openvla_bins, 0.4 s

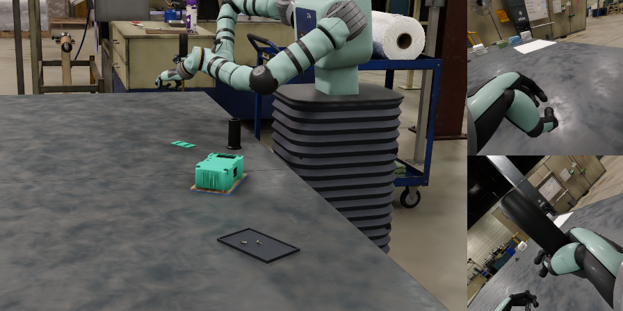R -205 -341 2424, -49 19 -85, -87 -12 47, 0, tips 12 49 97, 19 38 102, 3 26 98. L -229 -225 2353, -15 62 77, 99 11 10, 5, tips 15 -26 90, 15 -52 92, 5 -36 62. Base. Camera 566, 3 -96 -27

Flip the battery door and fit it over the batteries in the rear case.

128 128 128 128 128 128 0 128 128 128 128 128 128 128 128 128 132 147 103 115 149 132 17 128 128 128 128 128 128 128 128 128 128 128 128
